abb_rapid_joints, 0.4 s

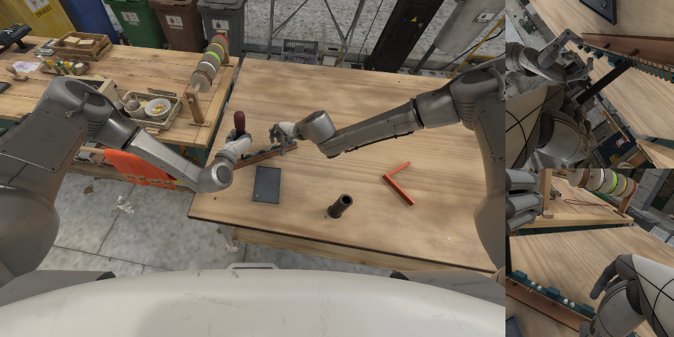R joints 74 48 -117 98 3 -20 119, 620 -89 37, -10 24 -97, 92 39 0, 21, tips 15 25 122, 17 77 123, 6 47 80, -11 43 72. L joints 71 35 -123 105 -33 -83 43, 627 73 133, 94 34 -8, -33 93 12, 0, tips 23 -68 113, 22 -45 68, 6 -43 69, -11 -41 63. Torso joints 753. Base. Head 0 58. Camera 125 0 677, 53 0 -85, 0 -100 0
T_ROB_R: MoveAbsJ [74.0,47.5,-116.9,97.7,3.1,-20.5,119.0], vmax, fine, tool0;
T_ROB_R: g_MoveTo 20.9;
T_ROB_R: Set_thumb [15.5,24.8,121.9];
T_ROB_R: Set_index [17.4,77.0,123.1];
T_ROB_R: Set_middle [6.4,46.8,79.9];
T_ROB_R: Set_ring [-10.6,43.2,71.6];
T_ROB_L: MoveAbsJ [70.5,34.8,-122.8,105.1,-33.1,-82.9,43.0], vmax, fine, tool0;
T_ROB_L: g_MoveTo 0.0;
T_ROB_L: Set_thumb [23.5,-68.4,112.5];
T_ROB_L: Set_index [22.2,-45.2,68.4];
T_ROB_L: Set_middle [5.7,-43.4,69.1];
T_ROB_L: Set_ring [-10.8,-40.6,63.2];
Set_torso [753.3];
Set_base [0.0,0.0,0.0];
Set_head [0.0,58.1];

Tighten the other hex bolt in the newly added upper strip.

T_ROB_R: g_MoveTo 20.8;
T_ROB_R: Set_thumb [15.5,24.2,121.7];
T_ROB_R: Set_middle [6.4,46.8,80.0];
T_ROB_R: Set_ring [-10.6,43.2,71.7];
T_ROB_L: MoveAbsJ [70.4,34.7,-122.9,104.9,-33.2,-83.1,43.0], vmax, fine, tool0;
T_ROB_L: Set_thumb [24.4,-70.9,110.8];
T_ROB_L: Set_index [22.1,-45.2,67.4];
T_ROB_L: Set_middle [6.7,-50.4,64.1];
T_ROB_L: Set_ring [-11.5,-43.6,60.2];
Set_base [0.0,0.1,0.0];
